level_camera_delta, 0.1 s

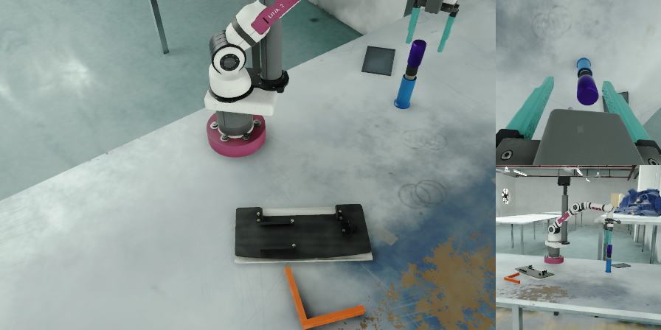R 421 621 927, -1 100 -3, -82 1 57, 70. Camera 857, -5 76 65, 100 6 0

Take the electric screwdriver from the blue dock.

R499504524504497499500
